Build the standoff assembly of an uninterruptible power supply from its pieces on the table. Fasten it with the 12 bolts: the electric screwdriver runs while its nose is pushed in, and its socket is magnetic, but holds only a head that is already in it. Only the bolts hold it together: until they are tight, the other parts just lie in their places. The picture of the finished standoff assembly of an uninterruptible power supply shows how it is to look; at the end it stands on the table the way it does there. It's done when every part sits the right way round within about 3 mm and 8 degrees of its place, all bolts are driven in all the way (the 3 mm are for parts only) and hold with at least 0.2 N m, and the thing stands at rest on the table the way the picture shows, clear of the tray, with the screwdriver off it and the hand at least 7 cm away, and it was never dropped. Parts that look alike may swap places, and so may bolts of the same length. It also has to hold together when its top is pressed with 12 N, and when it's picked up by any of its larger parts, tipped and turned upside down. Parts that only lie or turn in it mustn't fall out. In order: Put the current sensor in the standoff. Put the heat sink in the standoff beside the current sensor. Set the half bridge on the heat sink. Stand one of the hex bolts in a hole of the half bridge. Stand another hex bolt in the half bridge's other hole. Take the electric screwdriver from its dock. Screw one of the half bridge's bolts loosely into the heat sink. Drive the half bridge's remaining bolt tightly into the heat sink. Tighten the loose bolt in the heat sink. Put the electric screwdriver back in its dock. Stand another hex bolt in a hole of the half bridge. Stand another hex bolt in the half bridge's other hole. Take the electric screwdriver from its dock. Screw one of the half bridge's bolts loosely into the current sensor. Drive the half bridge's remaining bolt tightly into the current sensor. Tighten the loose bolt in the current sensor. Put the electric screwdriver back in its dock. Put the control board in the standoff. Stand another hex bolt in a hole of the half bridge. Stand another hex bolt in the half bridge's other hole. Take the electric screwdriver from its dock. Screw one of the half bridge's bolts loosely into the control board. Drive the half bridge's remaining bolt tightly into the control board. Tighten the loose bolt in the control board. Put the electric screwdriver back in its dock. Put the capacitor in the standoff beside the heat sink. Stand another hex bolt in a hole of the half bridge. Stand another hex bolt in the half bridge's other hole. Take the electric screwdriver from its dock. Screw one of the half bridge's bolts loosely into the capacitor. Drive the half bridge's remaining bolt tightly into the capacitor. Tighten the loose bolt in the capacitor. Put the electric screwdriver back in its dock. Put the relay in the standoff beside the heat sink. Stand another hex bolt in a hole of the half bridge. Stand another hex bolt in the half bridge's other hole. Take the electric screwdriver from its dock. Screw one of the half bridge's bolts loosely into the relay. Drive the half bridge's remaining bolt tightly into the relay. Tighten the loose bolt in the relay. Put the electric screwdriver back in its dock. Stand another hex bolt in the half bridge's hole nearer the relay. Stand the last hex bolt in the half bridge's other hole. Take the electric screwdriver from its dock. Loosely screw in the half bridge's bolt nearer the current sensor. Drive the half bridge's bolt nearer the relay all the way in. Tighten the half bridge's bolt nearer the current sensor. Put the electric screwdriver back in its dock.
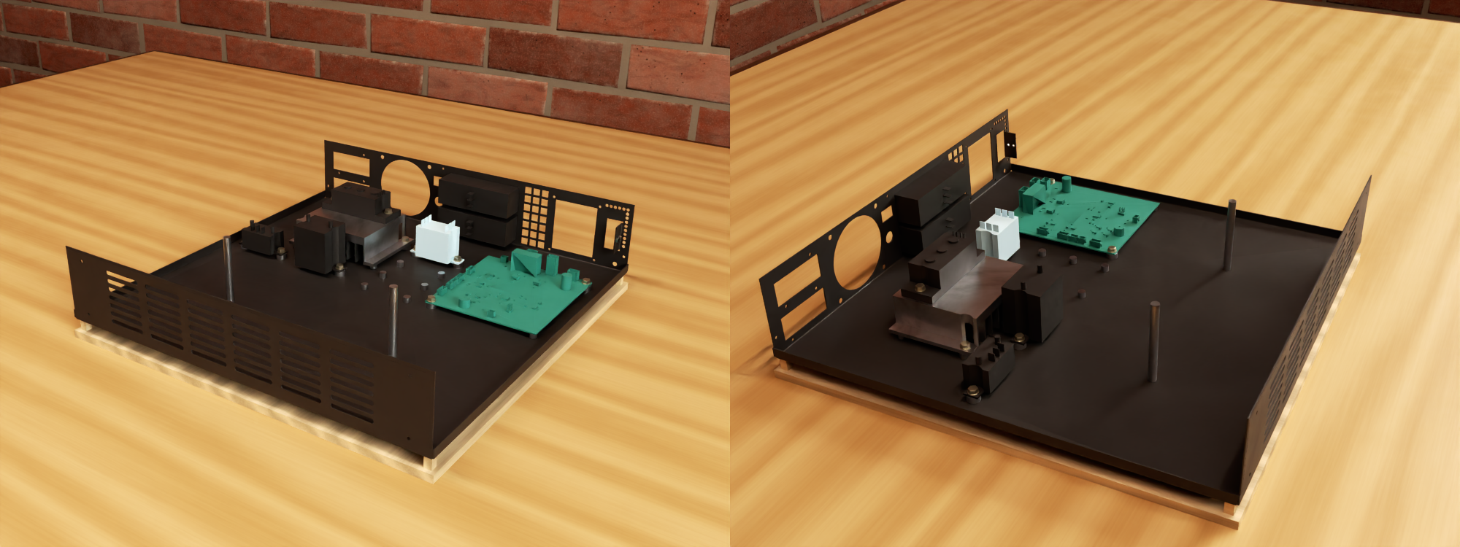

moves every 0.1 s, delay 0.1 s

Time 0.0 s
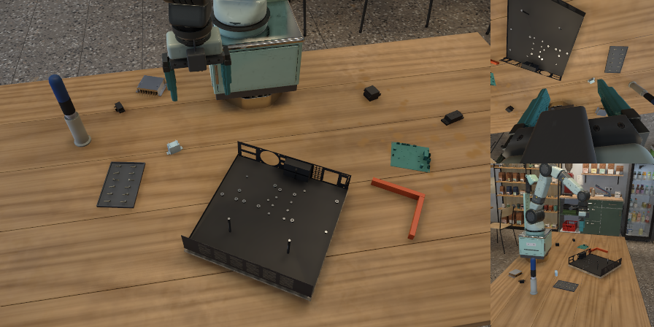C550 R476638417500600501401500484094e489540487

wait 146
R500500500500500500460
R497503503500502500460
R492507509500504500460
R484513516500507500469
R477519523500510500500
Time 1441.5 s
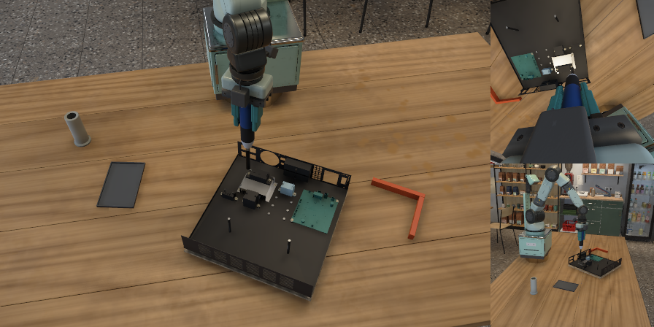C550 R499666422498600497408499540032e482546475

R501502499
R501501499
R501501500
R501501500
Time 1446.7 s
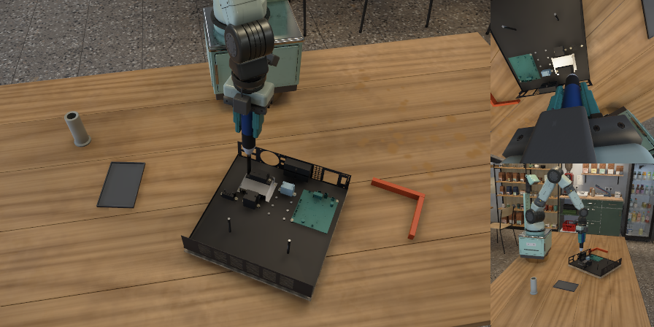C550 R499671422498600497408499540032e483548471

hold
hold
hold
hold
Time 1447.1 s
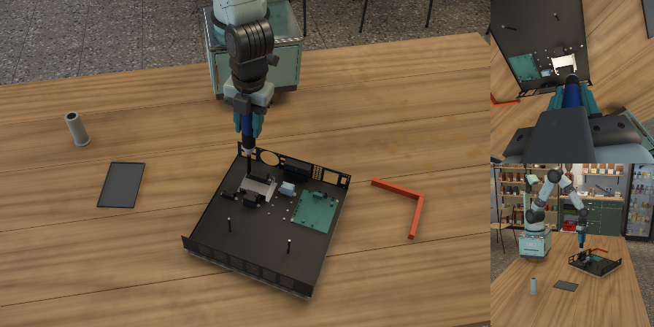C550 R499671422498600497408499540032e483548471

hold
R501502501
hold
hold
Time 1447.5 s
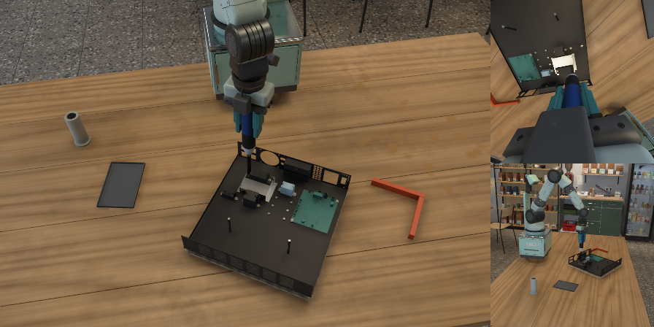C550 R500671422498600497408499540032e483548471

hold
hold
hold
hold
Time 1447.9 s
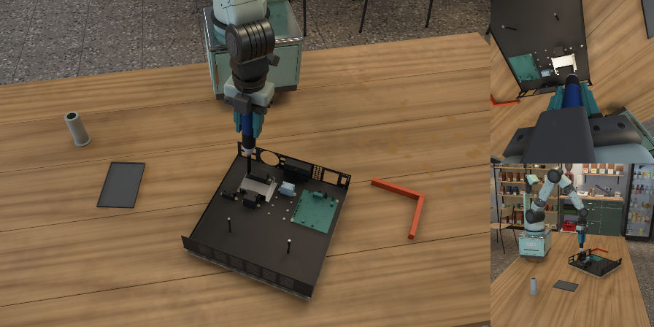C550 R500671422498600497408499540032e483548471

hold
hold
hold
R500501500
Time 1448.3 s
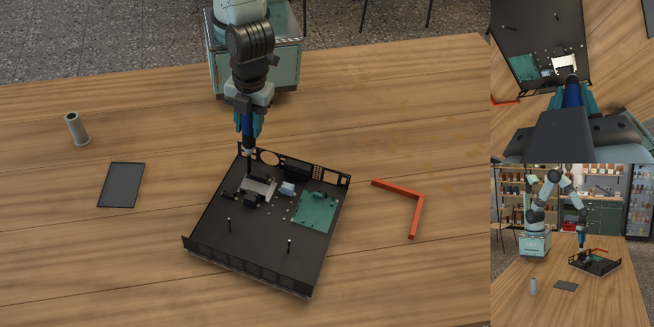C550 R500671422498600497408499540032e483548471

R500499500
R500497501
R500495501
R500493500
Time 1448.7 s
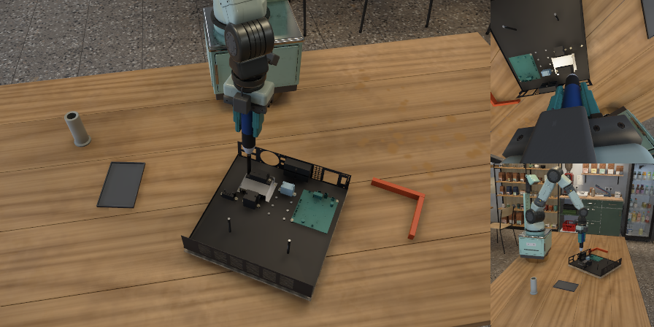C550 R499670422498600497408499540032e483548471

R500492500
R500493500
R499493500
R498493501e496498505
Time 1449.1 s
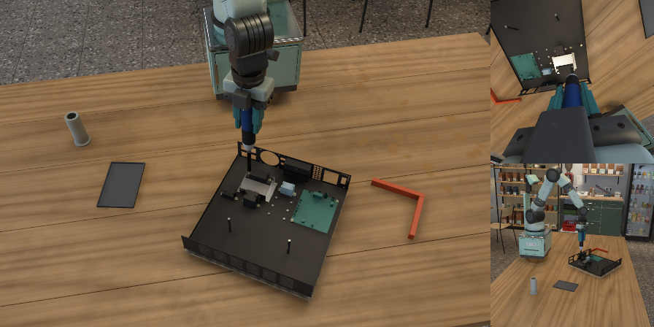C550 R500667422498600498408499540032e483547473

R496492501
R493490500
R495492499
R498496499
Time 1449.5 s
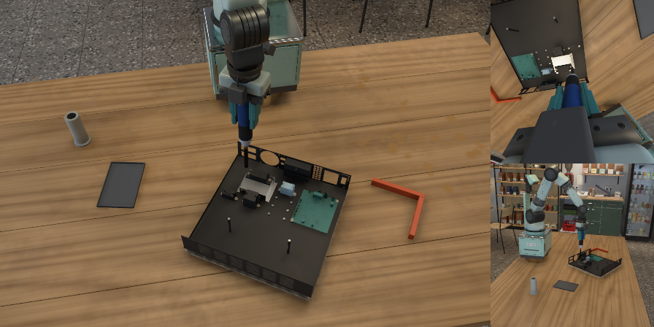C550 R497664422498600497408499540032e481545476

hold
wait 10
R501500500
R502502500
R502504500
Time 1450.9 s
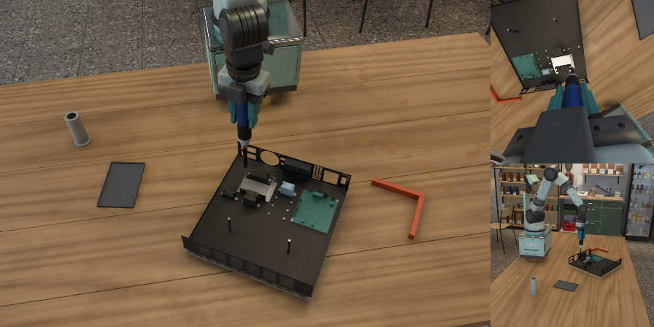C550 R497664422498600497408499540032e481545476

R503504500
R503503500
R503503500
R503503500
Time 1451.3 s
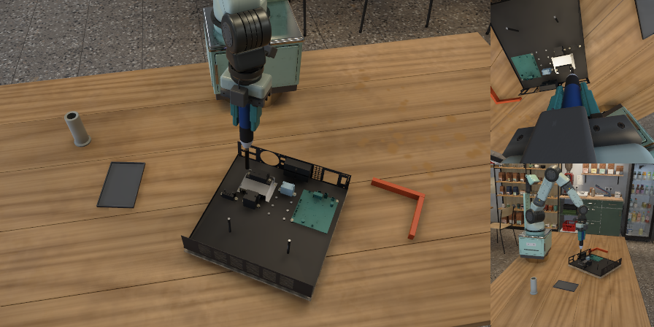C550 R498666422498600497408499540032e481546475

R502503500
R501502500
hold
R501500500
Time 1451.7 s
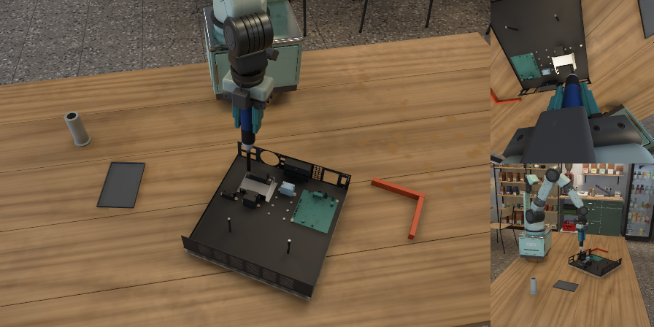C550 R499667422498600498408499540032e482547473

R501500500
R501501500
R500501500
R500501500
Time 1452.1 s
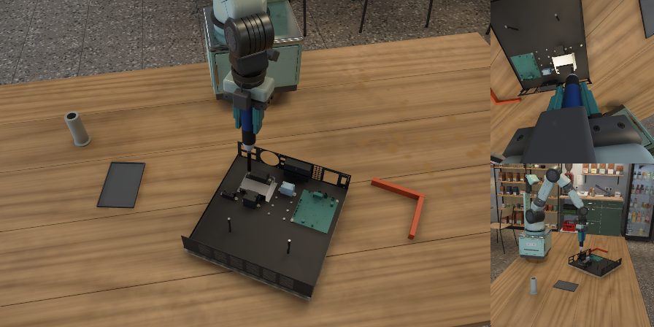C550 R500668422498600497408499540032e482547473

R500501500
R501500499
R502499499
hold
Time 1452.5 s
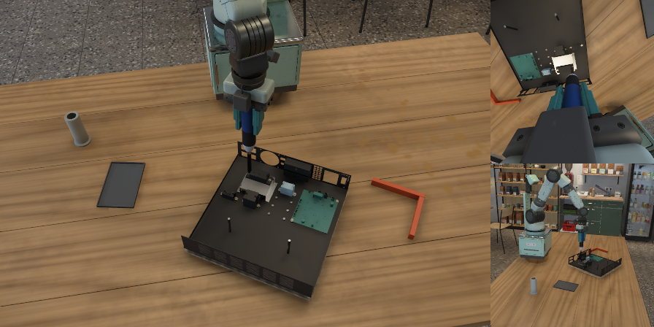C550 R500669422498600498408499540032e482547472

R501499501
R500499502
R499499502
R498499500
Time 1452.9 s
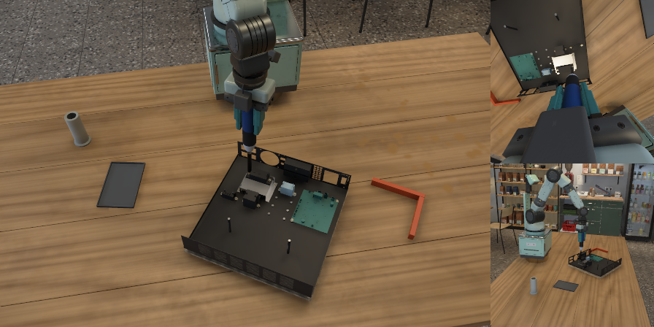C550 R500669422498600497408499540032e482547472

R497499499
R498499498
R500499498
R502500498
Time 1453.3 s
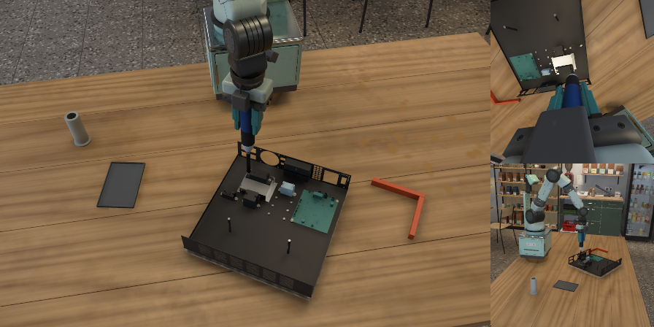C550 R499669422498600497408499540032e482547472

R502500499
R501499500
R500499501
R500500502
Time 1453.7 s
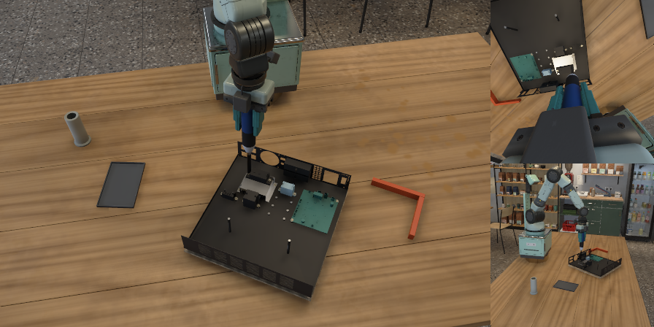C550 R500669421498600498408499540032e482547472

R500501501
R500502500
R500504500
R500503500
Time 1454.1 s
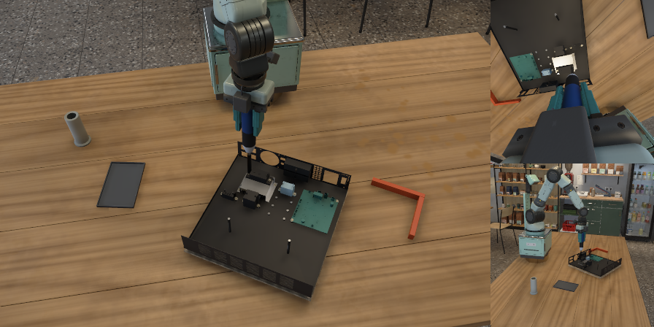C550 R500670422498600497408499540032e482548472

hold
hold
hold
R500502501
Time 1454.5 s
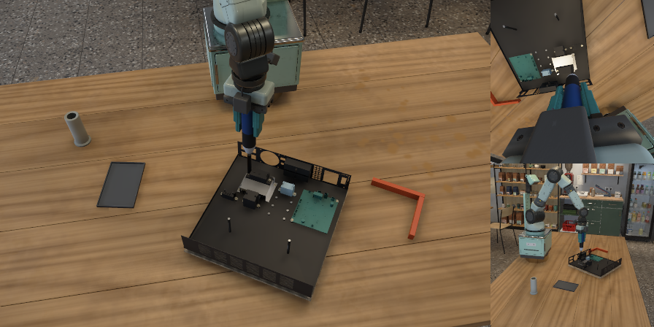C550 R500670422498600498408499540032e482548471

hold
hold
hold
hold
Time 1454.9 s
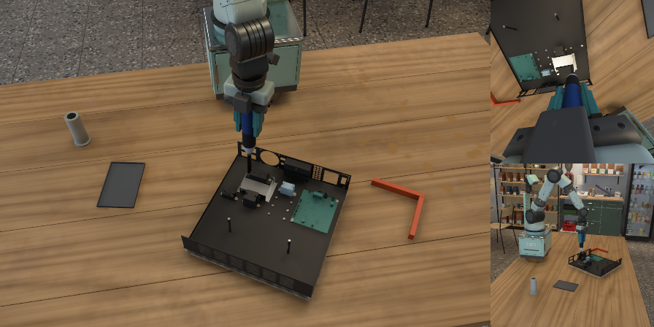C550 R500670422498600497408499540032e482548471

hold
hold
R500503500
hold
